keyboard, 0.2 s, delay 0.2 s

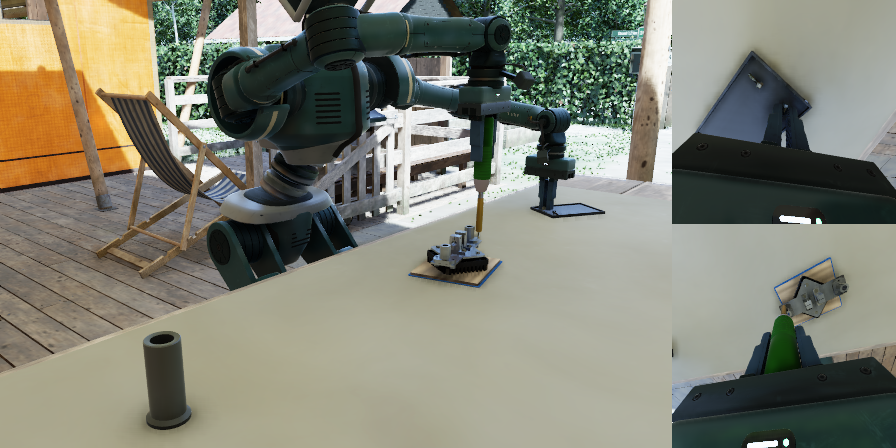R 268 174 1120, 0 100 -1, -67 -1 -74, 32. L 526 364 1497, 0 100 0, -71 0 71, 7. Base. Camera 379, 0 26 96, 100 1 0

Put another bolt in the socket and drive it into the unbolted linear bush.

R> a1 f3 x32
